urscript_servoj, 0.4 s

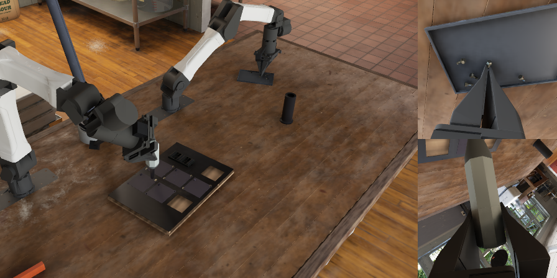R joints 16 0 101 37 50 0, 392 -91 200, 32 76 -57, -63 62 47, 34. L joints -79 53 51 75 90 20, 162 731 15, 0 0 -100, -99 -16 0, 2. Camera 1034 -653 883, -51 62 -60, 75 66 4
servoj([0.2808, -0.0016, 1.7645, 0.6415, 0.8753, -0.0015]) # right
rq_move(140) # right
servoj([-1.3733, 0.9302, 0.8947, 1.3162, 1.5686, 0.3535]) # left
rq_move(249) # left

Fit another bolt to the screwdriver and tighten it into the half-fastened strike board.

servoj([0.2808, -0.0015, 1.7509, 0.6598, 0.8753, -0.0024]) # right
rq_move(174) # right
rq_move(255) # left
